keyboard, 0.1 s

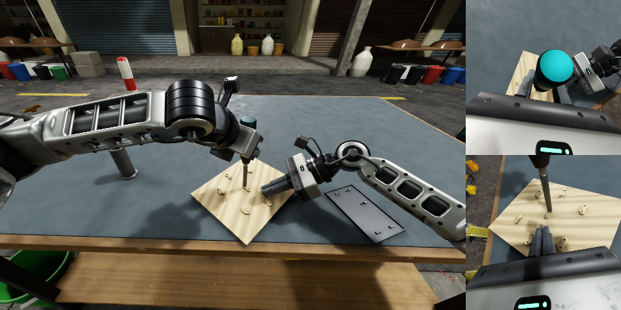R 89 355 314, -82 57 3, 4 0 100, 2. L 36 240 341, 44 70 57, 79 0 -61, 35. Base. Camera 377, 0 60 80, 100 0 0

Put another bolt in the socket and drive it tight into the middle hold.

L> x35
